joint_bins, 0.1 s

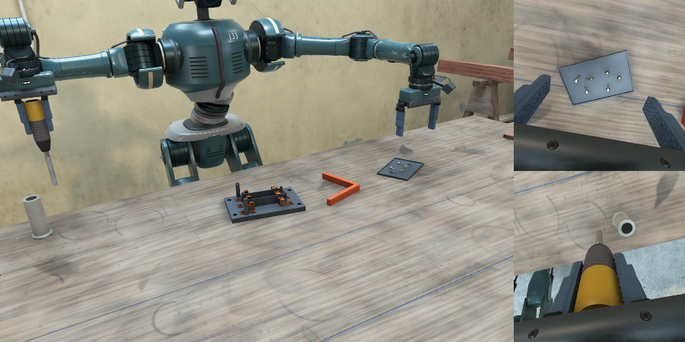R joints 110 94 -87 101 -87 113 8, 326 -523 281, 0 -1 -100, -1 -100 1, 35. L joints 83 58 -81 68 -94 91 7, 527 454 147, 0 0 -100, -4 -100 0, 110. Torso joints 357. Base. Camera 1364 -434 529, -84 37 -40, 43 90 -6

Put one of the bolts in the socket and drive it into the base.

126 123 129 137 134 125 118 47 128 128 128 128 128 128 128 255 128 128 128 128
